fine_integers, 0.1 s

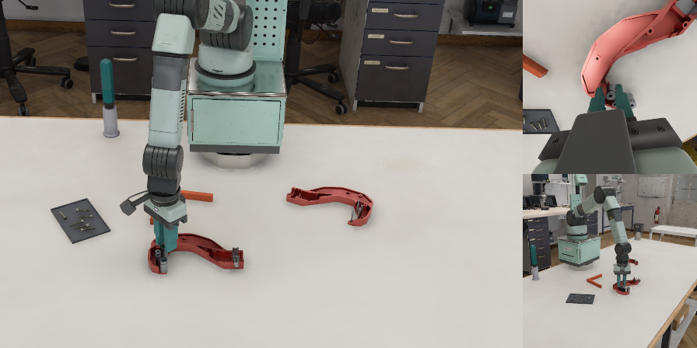R 467 -157 46, 0 0 -100, 74 67 0, 22. Camera 1730 -38 1091, -83 6 -56, 4 100 5
46660,-15716,4562,-12676,-28697,-30,2244

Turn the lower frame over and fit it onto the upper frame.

46626,-15649,6618,-12671,-28683,-33,2244
